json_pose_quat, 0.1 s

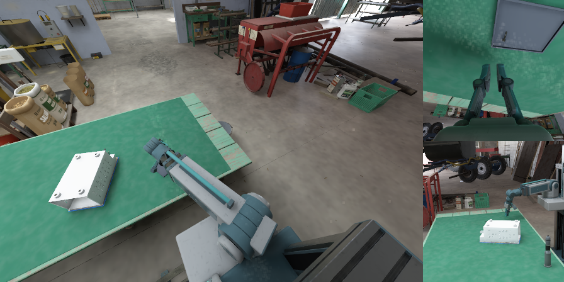R 549 127 65, 16 -23 -96, 81 58 0, 11. Base. Head -28 50. Camera 23 133 806, 57 -31 -76, -47 -88 0
{"arm": {"position": [0.549, 0.127, 0.065], "rotation": [0.124, 0.453, 0.881, -0.065], "gripper": 0.011}, "base": [0.000, 0.000, 0.000], "head": [-0.493, 0.865]}

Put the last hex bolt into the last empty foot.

{"arm": {"position": [0.544, 0.170, 0.053], "rotation": [0.136, 0.467, 0.871, -0.072]}}
